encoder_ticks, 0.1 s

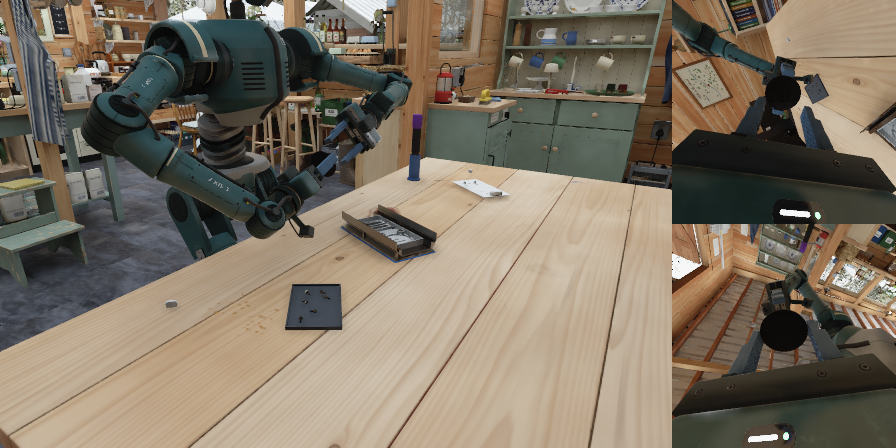R joints 62 58 -105 95 20 69 6, 373 -124 201, -5 95 30, -85 12 -52, 62. L joints 69 42 -87 117 -73 24 -159, 372 -54 226, 0 -93 -37, 50 32 -81, 50. Torso joints 397. Base. Camera 933 -906 436, -52 78 -36, 83 55 0
2750,2708,856,3130,2275,2837,2120,62,2835,2530,1054,3383,1220,2320,238,50,397,0,0,2048

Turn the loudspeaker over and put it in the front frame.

2713,2689,876,3151,2325,2818,2089,53,2834,2531,1054,3384,1219,2320,238,50,397,0,0,2048
